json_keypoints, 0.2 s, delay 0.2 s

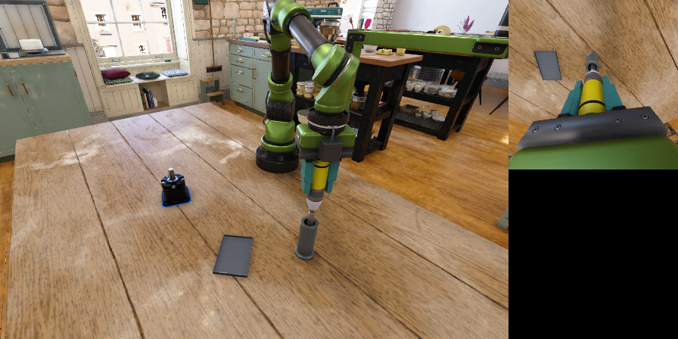R 243 369 201, 0 1 -100, -83 55 1, 34. Camera 601 621 494, -53 -67 -52, -79 61 1
{"arm": {"points": [242.9, 367.9, 321.4, 265.4, 354.3, 201.3, 220.2, 384.2, 201.6]}}

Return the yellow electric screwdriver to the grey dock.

{"arm": {"points": [243.4, 366.2, 286.5, 251.8, 362.1, 166.5, 234.9, 373.3, 166.6]}}
